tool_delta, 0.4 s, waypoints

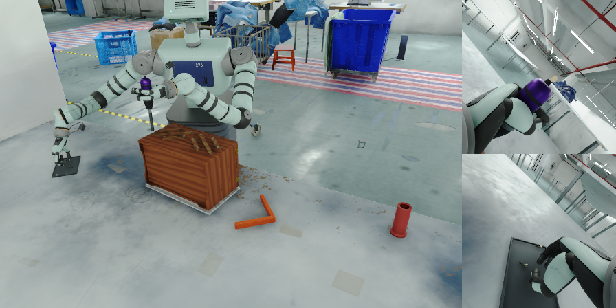R -716 732 1263, 14 99 -4, -32 0 -95, 4, tips 14 28 91, 15 51 92, 5 37 62. L -344 385 1131, -99 -9 -14, -14 -5 99, 0, tips 11 -38 96, 17 -26 97, 5 -37 69. Base. Camera 750, -2 49 87, 100 4 0

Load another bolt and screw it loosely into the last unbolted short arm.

R511499507503500477501t500500500i499501500m500500500 L500500500500499500500t514485494i503516487m500500493 B500500500
